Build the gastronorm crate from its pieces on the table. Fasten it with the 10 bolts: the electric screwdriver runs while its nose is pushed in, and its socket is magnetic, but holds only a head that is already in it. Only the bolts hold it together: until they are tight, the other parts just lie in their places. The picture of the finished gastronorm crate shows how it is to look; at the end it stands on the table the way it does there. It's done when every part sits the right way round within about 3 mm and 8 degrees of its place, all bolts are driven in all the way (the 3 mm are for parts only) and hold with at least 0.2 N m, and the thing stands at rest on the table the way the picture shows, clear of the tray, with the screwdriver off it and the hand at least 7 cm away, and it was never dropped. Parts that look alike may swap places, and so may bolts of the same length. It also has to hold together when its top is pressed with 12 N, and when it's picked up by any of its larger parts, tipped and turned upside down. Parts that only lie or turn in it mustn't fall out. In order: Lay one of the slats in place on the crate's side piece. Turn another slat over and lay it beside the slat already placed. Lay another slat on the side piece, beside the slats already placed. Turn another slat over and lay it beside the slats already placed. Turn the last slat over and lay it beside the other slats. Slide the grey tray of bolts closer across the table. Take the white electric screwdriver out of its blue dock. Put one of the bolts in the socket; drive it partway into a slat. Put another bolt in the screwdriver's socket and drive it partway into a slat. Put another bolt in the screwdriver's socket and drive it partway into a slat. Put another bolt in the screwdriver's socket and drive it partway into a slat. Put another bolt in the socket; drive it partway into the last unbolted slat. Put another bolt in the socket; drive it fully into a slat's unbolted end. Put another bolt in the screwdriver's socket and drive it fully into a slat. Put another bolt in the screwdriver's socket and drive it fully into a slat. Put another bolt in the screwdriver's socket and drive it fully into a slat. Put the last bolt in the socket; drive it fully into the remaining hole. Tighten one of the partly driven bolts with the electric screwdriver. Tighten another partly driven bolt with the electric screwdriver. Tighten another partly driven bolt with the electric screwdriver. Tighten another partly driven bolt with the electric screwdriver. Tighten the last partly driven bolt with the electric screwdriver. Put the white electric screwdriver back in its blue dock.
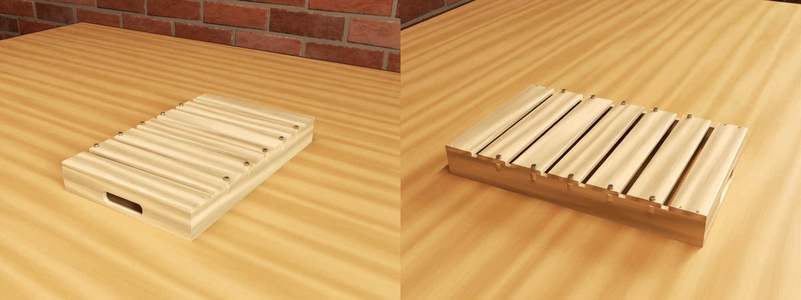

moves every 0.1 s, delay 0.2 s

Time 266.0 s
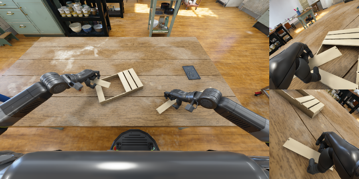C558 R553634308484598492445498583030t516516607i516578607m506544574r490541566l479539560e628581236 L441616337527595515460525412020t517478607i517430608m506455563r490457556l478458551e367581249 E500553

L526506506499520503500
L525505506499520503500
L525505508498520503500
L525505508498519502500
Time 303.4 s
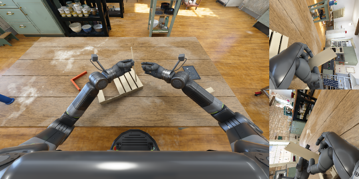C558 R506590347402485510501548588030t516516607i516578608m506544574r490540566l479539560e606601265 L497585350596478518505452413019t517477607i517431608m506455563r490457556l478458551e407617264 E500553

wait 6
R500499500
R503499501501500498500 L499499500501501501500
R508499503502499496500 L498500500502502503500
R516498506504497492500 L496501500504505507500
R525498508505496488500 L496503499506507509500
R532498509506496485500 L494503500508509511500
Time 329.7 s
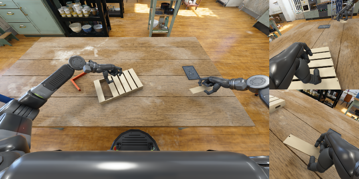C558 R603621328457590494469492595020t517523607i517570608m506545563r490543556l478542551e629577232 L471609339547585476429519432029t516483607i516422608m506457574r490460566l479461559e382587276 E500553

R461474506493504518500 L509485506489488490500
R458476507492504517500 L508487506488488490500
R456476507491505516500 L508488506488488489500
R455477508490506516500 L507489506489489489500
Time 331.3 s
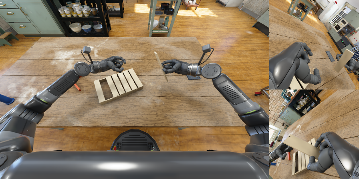C558 R529590342402520492499534594020t517523607i517569608m506545563r490543556l478542551e617592258 L484591347596522485488484402029t516483607i516422608m506457574r490460566l479461559e384592272 E500553

R453501506493509516500 L503495501488491488500
R454504505495509515500 L503495501489491488500
R455505503495508515500 L503494501489491488500
R460504502497506512500 L505495500489491488500
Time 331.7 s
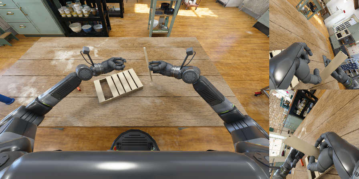C558 R510590346400498503502544590020t517523607i517569608m506545563r490543556l478542551e605603263 L486588349600504496497469405029t516483607i516422608m506457574r490460566l479461559e384594271 E500553

R467504501498504509500 L507495500490492489500
R476501500 L510495500492494491500
R487500499 L512496501494496494500e514514501
R495499499 L512498500497498497500
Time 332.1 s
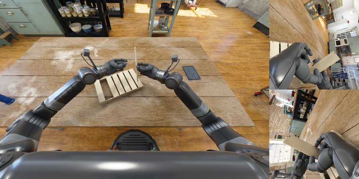C558 R496591347402485509501547588020t517523607i517569608m506545563r490543556l478542551e591614264 L489586349599489507501456410029t516483607i516422608m506457574r490460566l479461559e389601269 E500553

L510498499499499498500
L506499499
hold
R500499500
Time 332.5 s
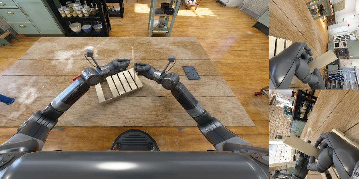C558 R495591347402485509501547588020t517523607i517569608m506545563r490543556l478542551e589615264 L492585350598485510502453412029t516483607i516422608m506457574r490460566l479461559e393604269 E500553

hold
hold
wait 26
L501499499500499500500
L502499498499497500500
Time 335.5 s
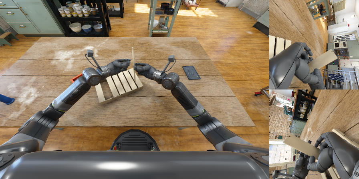C558 R495591347402485509501547588020t517523607i517569608m506545563r490543556l478542551e589615264 L492585350598485510502453412029t516483607i516422608m506457574r490460566l479461559e393604269 E500553

L505499497499495499500
L507499497498494499500
L508499498498493499500
L508498500499495499500
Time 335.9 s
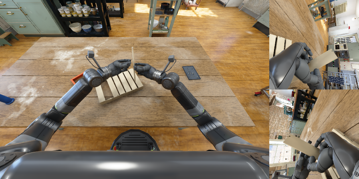C558 R495591347402485509501547588020t517523607i517569608m506545563r490543556l478542551e589615264 L494586349598485516506452413029t516483607i516422608m506457574r490460566l479461559e398609267 E500553

R500499499 L508498501
L506498500
L504499499
hold
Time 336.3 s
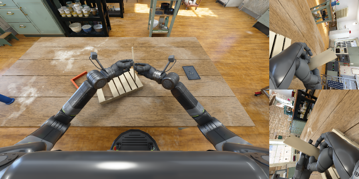C558 R495591347402485509501547588020t517523607i517569608m506545563r490543556l478542551e589615264 L497585350597484520510451414029t516483607i516422608m506457574r490460566l479461559e404613267 E500553

hold
Lt500499500i500501500
Lt500495500i500505500
Li501505500
Lt501495500i501505500
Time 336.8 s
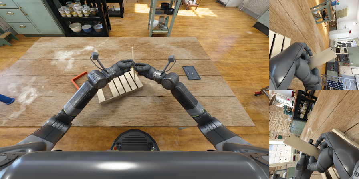C558 R495591347402485509501547588020t517523607i517569608m506545563r490543556l478542551e589615264 L497585350597484520510451414027t516482607i516424608m506457574r490460566l479461559e404614267 E500553

Li501505500
Li500505500
Lt500499500i500500499
Lt499502499i500501499
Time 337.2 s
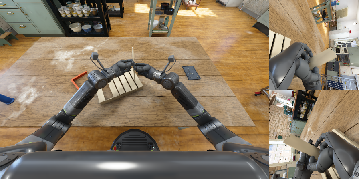C558 R495591347402485509501547588020t517523607i517569608m506545563r490543556l478542551e589615264 L497585350597484520510451414020t517478607i517429608m506457574r490460566l479461559e404614267 E500553

Lt500499499i501504498m500500499r500499499l500500499
Ri501490495 Lt500499499m500500497r500500497l500499498
Lt500498500i501505499
Lt500497500i501506499m500500497r500500497l501500498
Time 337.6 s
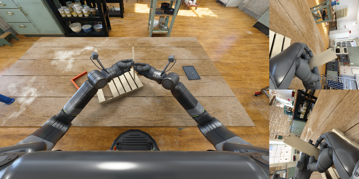C558 R495591347402485509501547588020t517523607i517569608m506545563r490543556l478542551e589615264 L497585350597484520510451414020t517478606i517430607m506456573r490460565l479461558e404614267 E500553

Lt500496499i501507498m500500497r500500497l500500498
Lt500495499i501508498m500500497l500500498
Lt500494498m500500497r500499497l500500498
Lt500493498i501509497m500500497l500499498
Li501510496m500500497r500499498l500499498
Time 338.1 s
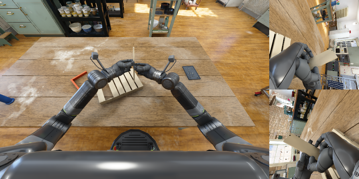C558 R495591347402485509501547588020t517522607i517569608m506545563r490543556l478542551e589615264 L497585350597484520510451414019t517478607i517430608m506456568r490460561l479460555e404613267 E500553

Lt501492498m500500497r500499498l500499498
Lm500499498r500499498l500499498
Ri502491496 Lm500499498r500499498l500499498
Rt500505499i501494498 Lt500492497r500499498
Rt500501500i500498500
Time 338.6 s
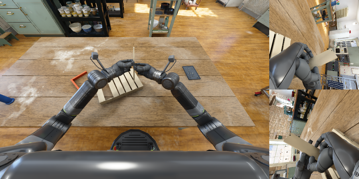C558 R495591347402485509501547588020t517522607i517569608m506545563r490543556l478542551e589615264 L497585350597484520510451414020t517477607i517430608m506456564r490458557l478459552e404613267 E500553

Rt500499500i500501500
Rt500498500i500502500 Li502511496
Rt500497500i500503500 Lm500499499
Rt499497500i499503500
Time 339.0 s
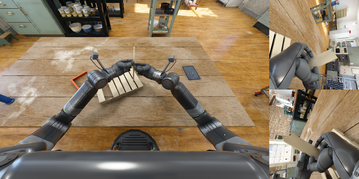C558 R495591347402485509501547588021t517521607i517570608m506545563r490543556l478542551e589615264 L497585350597484520510451414020t516477607i517430608m506455563r490457556l478458551e404613267 E500553

Rt497494501i499507500m500499503r500499502l500499501
Rt499495501m500500506r500498504l501498505
Rt500498499m500500506r500499503l500499504
Ri500502499m500500506r500499506l501498504
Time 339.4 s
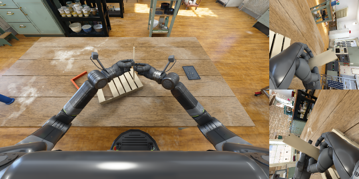C558 R495591347402485509501547588030t515516608i516576608m506544565r490542558l478541552e589615264 L497585350597484520510451414020t517477607i517430608m506454563r490457556l478458551e404614267 E500553

R502499499t500501499m500499505l500499504
R506498499m500499505r500499505l500499504
R513498500
R520499502r500500502l500500502e520489497
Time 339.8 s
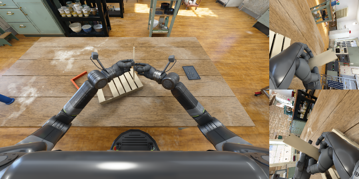C558 R496591347402485509501547588030t516516607i516578607m506543573r490541564l479539558e590614264 L497585350597484520510451414020t517477607i517430608m506454563r490457556l478458551e404614267 E500553

R524499503
R521499502r500500501
R515499501
R508499500
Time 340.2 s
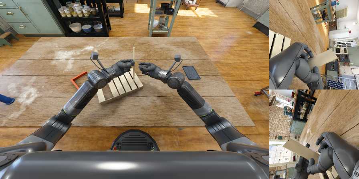C558 R504591348402485509501547588030t516516607i516578607m506543574r490540566l478539559e597610263 L497585350597484520510451414020t517477607i517430608m506454563r490457556l478458551e404614267 E500553

hold
hold
hold
hold
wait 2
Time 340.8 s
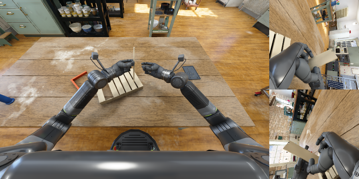C558 R506591348402485509501547588030t516516607i516578607m506543574r490540566l478539560e599609262 L497585350597484520510451414020t517477607i517430608m506454563r490457556l478458551e404614267 E500553

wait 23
L498499500501501501500
L497500499502503503500
L495500498504506507500
L494500497506508510500
L492500496507510511500t501492498i502511495
L491500495507512512500
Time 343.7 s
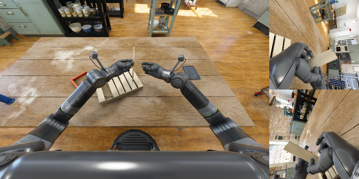C558 R506591348402485509501547588030t516516607i516578607m506543574r490540566l478539560e599609262 L496586349599490514508455411020t517477607i517430608m506454563r490457556l478458551e398608270 E500553

L489500496508512513500e470461514
L488501497508512512500i501510496
L488501496508513512500
L488501496509513512500
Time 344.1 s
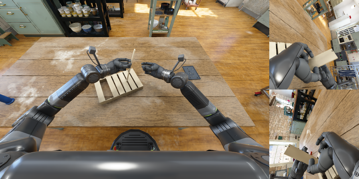C558 R506591348402485509501547588030t516516607i516578607m506543574r490540566l478539560e599609262 L492587347600506498500465406020t517478607i518431608m506454563r490457556l478458551e386593275 E500553

R500499499 L488502496510513511500
L488504496510513511500
L487504495510513511500
L486504495510513510500
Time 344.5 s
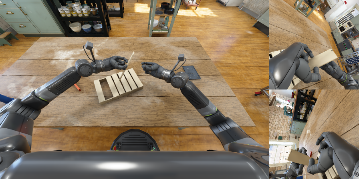C558 R506590348402485509501547588030t516516607i516578607m506543574r490540566l478539560e599609262 L487589345596523482488476404020t517478608i517431608m506454563r490457556l478458551e382586276 E500553

L485505495511513510500
L485505495511513509500t500491496
L485506495511513509500
L484507494512513509500
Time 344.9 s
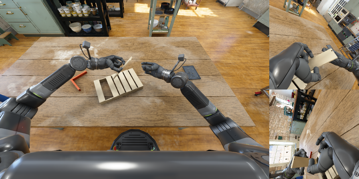C558 R506591348402485509501547588030t516516607i516578607m506543574r490540566l478539560e599609262 L481592343587540470473488405020t517478608i517431608m506454563r490457556l478458551e381584276 E500553

L484508494512512510500
L485509493512512510500t500492497
L485510493512512509500
L486512492512512509500
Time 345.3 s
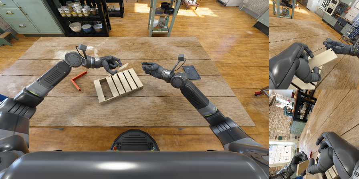C558 R506591348402485509501547588030t516516607i516578607m506543574r490540566l478539560e599609262 L474596341574556464457498410020t517478607i517431608m506454563r490457556l478458551e381584275 E500553

L486513492511512509500
L485513492511512510500
L485513492512512510500
L486514491512512510500
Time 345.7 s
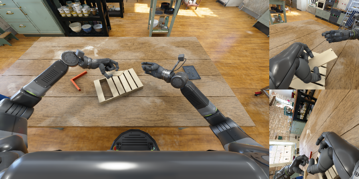C558 R506590348402485509501547588030t516516607i516578607m506543574r490540566l478539560e599609262 L467602338560571463442506419020t517478607i517431608m506454563r490457556l478458551e379583274 E500553

L487515490511512510500
L487515490511512511500
L487515490511512511500
L487515489511512511500
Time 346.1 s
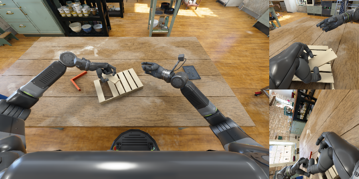C558 R506590348402485509501547588030t516516607i516578607m506543574r490540566l478539560e599609262 L461609335543584467428509431020t517478607i517431608m506454563r490457556l478458551e378582272 E500553

L488516489511512511500
L489516489510511510500
L489518489510511510500e494495494
Re501498500 L490518491509510509500
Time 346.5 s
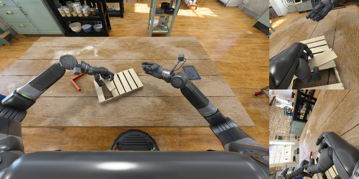C558 R506590348402485509501547588030t516516607i516578607m506543574r490540566l478539560e599609262 L455616331524594475416507446020t517478607i517431608m506454563r490457556l478458551e376581270 E500553

L493517494507508508500
L495516496504505505500t499491496
L498513497502503503500
L499508498501501501500
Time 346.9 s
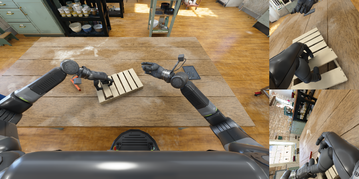C558 R506591348402485509501547588030t516516607i516578607m506543574r490540566l478539560e600608262 L450624329510598484410502457020t517478607i517431608m506454563r490457556l478458551e375581268 E500553

hold
L500500500t500492497
hold
hold
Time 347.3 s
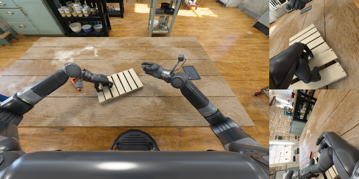C558 R506591348402485509501547588030t516516607i516578607m506543574r490540566l478539560e600609262 L450627328509598485409502459020t517478607i517431608m506454563r490457556l478458551e375581268 E500553

L501499499
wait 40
Lt499492496
hold
hold
hold
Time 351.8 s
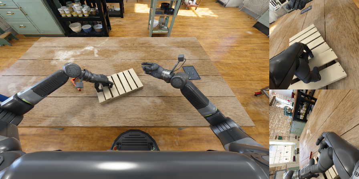C558 R506591348402485509501547588030t516516607i516578607m506543574r490540566l478539560e600609262 L450627328509598485409502459020t516478607i517431608m506454563r490457556l478458551e375581268 E500553

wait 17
L500499500
L500500501498500499500
L500502501497499498500
L500504502496499497500
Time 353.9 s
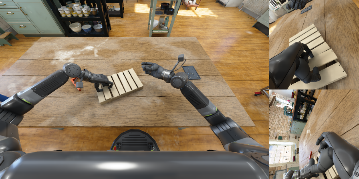C558 R506591348402485509501547588030t516516607i516578607m506543574r490540566l478539560e600609262 L450627329509598484409501459020t516478607i517430608m506454563r490457556l478458551e375582268 E500553

L500505501
L500504501
L500503500499500500500
L500502500
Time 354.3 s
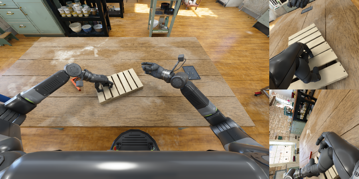C558 R506591348402485509501547588030t516516607i516578607m506543574r490540566l478539560e600609262 L450629329512597480409502458020t516478607i517430608m506454563r490457556l478458551e376583269 E500553

L500501499500500500500t500492497
hold
Lt500496498i501505498
Lt500500499i500501500
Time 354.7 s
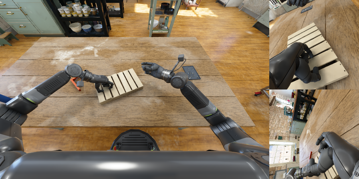C558 R506591348402485509501547588030t516516607i516578607m506543574r490540566l478539560e600609262 L449631329512597479409502458020t516478607i517431608m506454563r490457556l478458551e376583269 E500553

Lt500501500i500499500
Lt500502500i500498500
Lt500503500i500497500
Lt500501500i500497500m500501504r500501502l500501501
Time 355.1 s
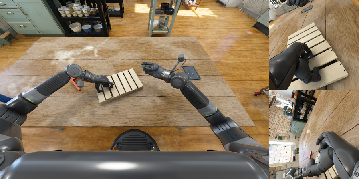C558 R506591348402485509501547588030t516516607i516578607m506543574r490540566l478539560e600609262 L449630329512597479409502458021t516479607i517430608m506454563r490457556l478458551e376583269 E500553

Lm500501506r500502506l501503503
Li500499499l500502505
Lm500500506l500501503
Lm500500505r500500502l500500502
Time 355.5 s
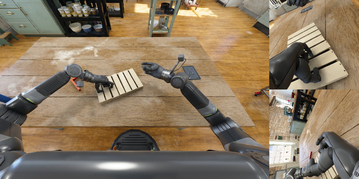C558 R506591348402485509501547588030t516516607i516578607m506543574r490540566l478539560e600609262 L449630329512597479409502458024t516480607i517427608m506456568r490459561l479461554e376583269 E500553

Lt500502500i499498500m500501505r500500502l500500502
Lr500500502
Lr500500502
Li500499500m500500501r500500502l501500502
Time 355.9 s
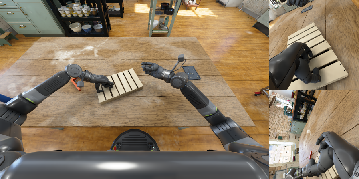C558 R506591348402485509501547588030t516516607i516578607m506543574r490540566l478539560e600609262 L449630329512597479409502458026t516481607i516425608m506456574r490460564l478461557e376583269 E500553

hold
L500497499
L500492500r500500501l500500501
L501484500
L501475500t500501500i500499500
L501467499
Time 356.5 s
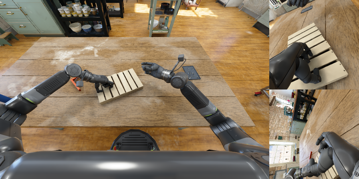C558 R506591348402485509501547588030t516516607i516578607m506543574r490540566l478539560e600609262 L449629329512597479409502458026t516482607i516424608m506456574r490460566l479461559e376582269 E500553

L501463500t500502500i500498500
L500462499
L500469499
L500478499
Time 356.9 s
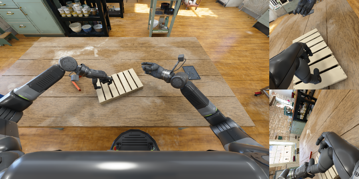C558 R506591348402485509501547588030t516516607i516578607m506543574r490540566l478539560e600609262 L450615330512597480409502458028t516483607i516423608m506456574r490460566l479461560e375578271 E500553

L500487499
hold
hold
hold
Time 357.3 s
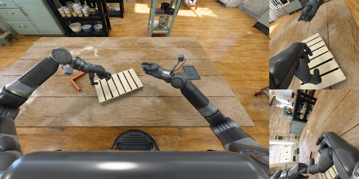C558 R506591348402485509501547588030t516516607i516578607m506543574r490540566l478539560e600609262 L449608329512597480409502458029t517484607i516422608m506456574r490460566l479461560e374576272 E500553

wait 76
Rt500499501i500501501
R504500500499501499500
R510501501498502497500t499498502i499501502
R520503504496504493500t499497504i499503505
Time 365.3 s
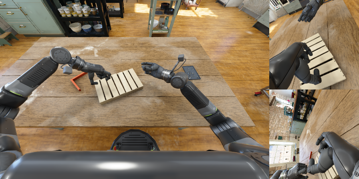C558 R507591348402486510502548588031t516515608i516579608m506543574r490540566l478539560e600608262 L449608329512597479409502458029t517484607i516422608m506456574r490460566l479461560e374576272 E500553

R530505507494505490500t499498502i499502503
R537506509492506487500t500495507i500505508
R542507510491507485500t500497504i500501502
R543507510491507484500t500495508i500506509e522475503
